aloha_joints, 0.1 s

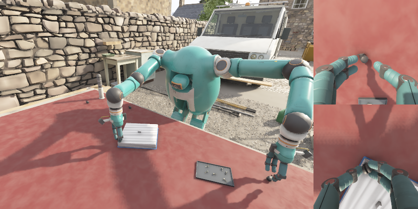R joints 92 11 -25 35 38 -97 144, 645 -56 813, -1 0 -100, -43 -91 1, 9, tips 0 -14 145, 12 12 146, -12 13 147. L joints 49 102 -54 86 -75 64 18, 404 588 807, 0 0 -100, 94 33 0, 31, tips 0 25 145, 12 -23 147, -12 -24 147. Torso joints 425. Base. Camera 1048 486 1312, -72 -55 -43, -61 79 2
[0.849, 1.778, -0.942, 1.501, -1.314, 1.116, 0.314, 0.25, 0.000, 0.025, 0.145, 0.012, -0.023, 0.147, -0.012, -0.024, 0.147, 1.605, 0.196, -0.443, 0.608, 0.659, -1.700, 2.508, 0.07, 0.000, -0.014, 0.145, 0.012, 0.012, 0.146, -0.012, 0.013, 0.147, 0.425, 0.000, 0.000, 0.000]

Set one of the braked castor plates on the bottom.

[0.849, 1.778, -0.943, 1.500, -1.314, 1.116, 0.314, 0.25, 0.000, 0.024, 0.145, 0.012, -0.023, 0.146, -0.012, -0.024, 0.147, 1.601, 0.198, -0.438, 0.608, 0.663, -1.695, 2.504, 0.00, 0.000, -0.007, 0.143, 0.012, 0.005, 0.143, -0.012, 0.009, 0.145, 0.425, 0.000, 0.000, 0.000]
